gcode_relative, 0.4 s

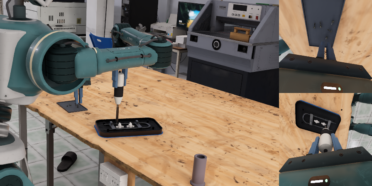R 437 -7 199, 0 1 -100, -99 -10 0, 37. L 444 297 40, -5 -16 -99, 96 -27 0, 8. Base. Camera -485 -1133 592, 65 71 -28, 75 -66 6

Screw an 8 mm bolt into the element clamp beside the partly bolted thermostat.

T1 G91 G1 X0.0 Y0.0 Z0.0 A0.0 B0.0 C0.0 S0.1
T2 G91 G1 X0.3 Y1.0 Z-4.6 A0.0 B0.0 C-1.0 S8.9
